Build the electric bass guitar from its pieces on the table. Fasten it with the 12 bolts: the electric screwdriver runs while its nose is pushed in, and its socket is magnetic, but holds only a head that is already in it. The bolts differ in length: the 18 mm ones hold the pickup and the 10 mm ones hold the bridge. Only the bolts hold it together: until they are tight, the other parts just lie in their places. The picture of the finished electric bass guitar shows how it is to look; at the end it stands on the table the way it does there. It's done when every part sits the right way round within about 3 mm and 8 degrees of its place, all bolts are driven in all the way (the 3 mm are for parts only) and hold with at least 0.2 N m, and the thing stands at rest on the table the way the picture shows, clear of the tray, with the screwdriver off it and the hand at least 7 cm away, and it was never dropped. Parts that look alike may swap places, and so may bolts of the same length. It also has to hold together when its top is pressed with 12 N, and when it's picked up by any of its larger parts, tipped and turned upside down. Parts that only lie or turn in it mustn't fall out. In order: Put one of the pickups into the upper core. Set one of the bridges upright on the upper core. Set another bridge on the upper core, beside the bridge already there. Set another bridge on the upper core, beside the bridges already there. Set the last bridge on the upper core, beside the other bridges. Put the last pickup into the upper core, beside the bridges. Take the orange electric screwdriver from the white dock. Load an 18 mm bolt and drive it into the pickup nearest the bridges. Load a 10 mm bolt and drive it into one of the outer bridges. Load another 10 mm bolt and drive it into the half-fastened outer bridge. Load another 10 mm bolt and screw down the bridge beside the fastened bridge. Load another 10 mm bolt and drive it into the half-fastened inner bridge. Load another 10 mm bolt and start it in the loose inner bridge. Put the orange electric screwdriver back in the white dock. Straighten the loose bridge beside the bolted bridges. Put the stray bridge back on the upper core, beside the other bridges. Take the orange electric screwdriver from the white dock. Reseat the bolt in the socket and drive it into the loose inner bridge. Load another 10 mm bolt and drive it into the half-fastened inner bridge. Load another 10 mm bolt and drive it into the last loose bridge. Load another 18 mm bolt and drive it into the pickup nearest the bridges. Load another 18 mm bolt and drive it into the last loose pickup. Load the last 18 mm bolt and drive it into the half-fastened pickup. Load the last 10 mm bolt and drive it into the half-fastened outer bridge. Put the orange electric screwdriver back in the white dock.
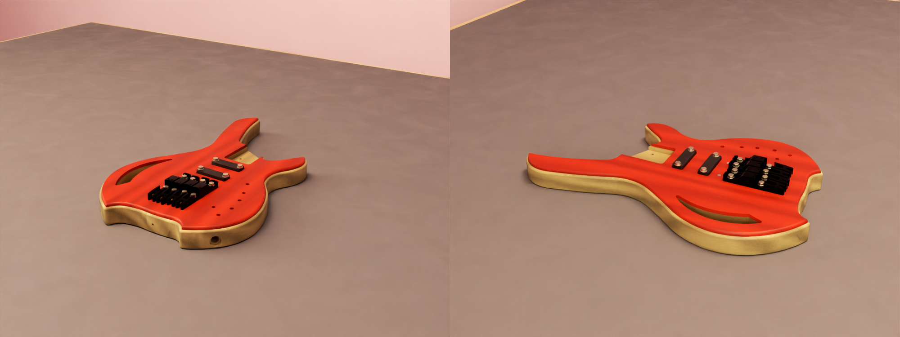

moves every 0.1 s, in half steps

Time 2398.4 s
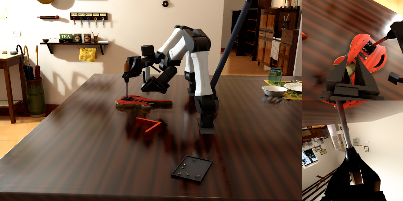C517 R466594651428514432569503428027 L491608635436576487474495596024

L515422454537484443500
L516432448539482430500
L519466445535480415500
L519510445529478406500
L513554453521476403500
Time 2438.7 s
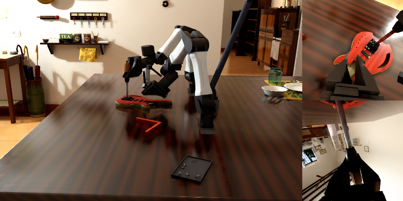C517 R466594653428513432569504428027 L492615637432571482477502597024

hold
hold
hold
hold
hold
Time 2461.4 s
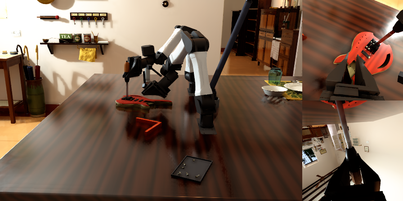C517 R466594653428513432569504428027 L492615637432571482477502597024

hold
hold
hold
hold
hold
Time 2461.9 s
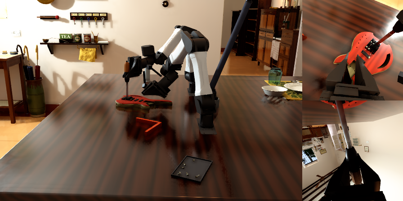C517 R466594653428513432569504428027 L492615637432571482477502597024

hold
hold
hold
hold
hold
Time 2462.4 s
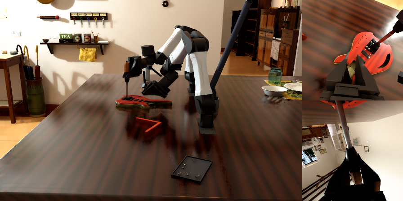C517 R466594653428513432569504428027 L492615637432571482477502597024

hold
hold
hold
hold
hold
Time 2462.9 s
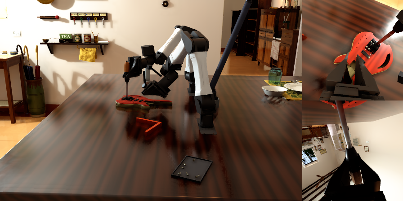C517 R466594653428513432569504428027 L492615637432571482477502597024

hold
hold
hold
hold
hold
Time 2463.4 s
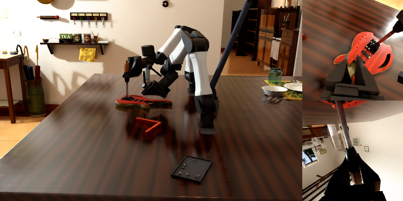C517 R466594653428513432569504428027 L492615637432571482477502597024

hold
hold
hold
hold
hold
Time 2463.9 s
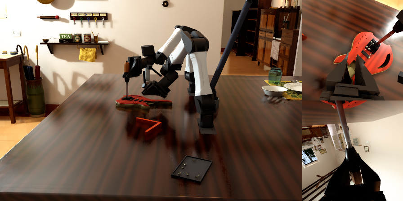C517 R466594653428513432569504428027 L492615637432571482477502597024

hold
hold
hold
hold
hold
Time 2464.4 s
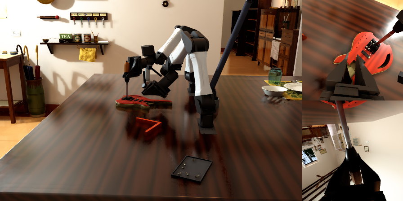C517 R466594653428513432569504428027 L492615637432571482477502597024

hold
hold
hold
hold
hold
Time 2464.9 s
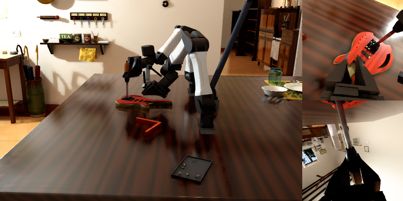C517 R466594653428513432569504428027 L492615637432571482477502597024

hold
hold
hold
hold
hold
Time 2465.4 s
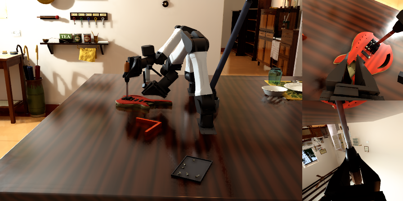C517 R466594653428513432569504428027 L492615637432571482477502597024

hold
hold
hold
hold
hold
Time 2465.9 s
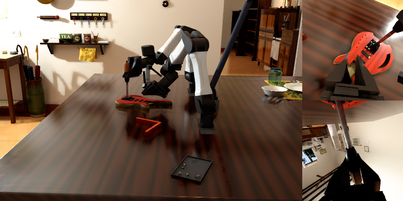C517 R466594653428513432569504428027 L492615637432571482477502597024

hold
hold
hold
hold
hold
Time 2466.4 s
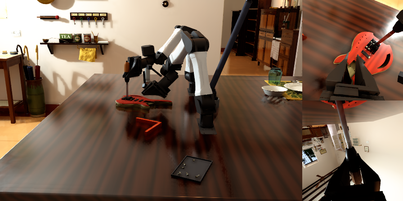C517 R466594653428513432569504428027 L492615637432571482477502597024

hold
hold
hold
hold
hold
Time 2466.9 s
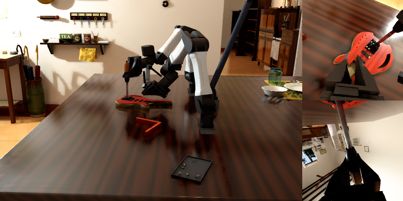C517 R466594653428513432569504428027 L492615637432571482477502597024

hold
hold
hold
hold
hold
